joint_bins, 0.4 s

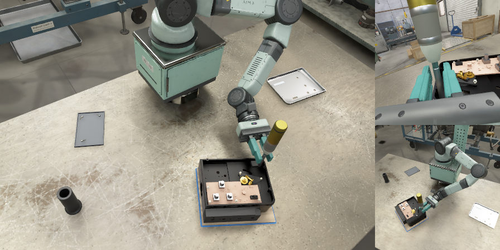R joints -69 92 -41 125 -117 55 47, 473 -7 115, 92 -39 -4, -39 -92 -3, 24. Camera 662 -489 829, -46 40 -80, 57 82 8

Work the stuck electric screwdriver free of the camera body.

134 109 134 96 223 100 26 65
